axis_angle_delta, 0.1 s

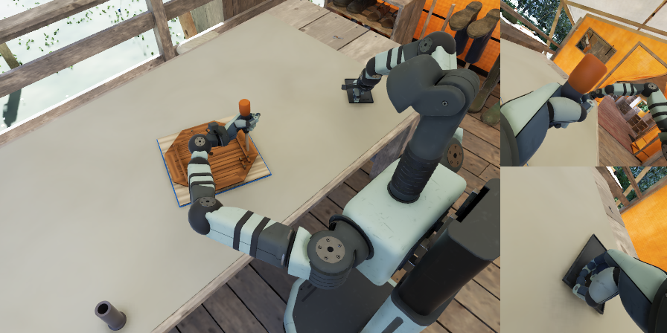R 502 -492 1, -5 6 -100, 68 -73 -8, 0, tips 15 33 90, 16 44 91, 6 37 54, -8 36 49. L 510 5 208, -76 -65 4, -65 76 1, 0, tips 30 -53 86, 17 -31 58, 4 -30 57, -8 -28 51. Base. Camera -74 531 994, 48 -39 -79, -66 -75 -4

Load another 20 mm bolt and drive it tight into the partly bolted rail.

right position: 0.0 0.0 0.0; thumb: 0.1 0.4 -0.2; index: 0.1 -0.3 -0.2; middle: 0.0 0.0 0.0; ring: 0.0 -0.1 0.0
left position: 0.0 0.0 0.1; rotation: 0.43 -0.90 0.11 0.3; gripper: 0.1; thumb: -0.1 -0.2 -0.1; index: 0.1 -0.8 -1.0; middle: 0.0 -0.9 -0.9; ring: 0.0 -0.9 -0.6
base: 0.0 0.0 0.0
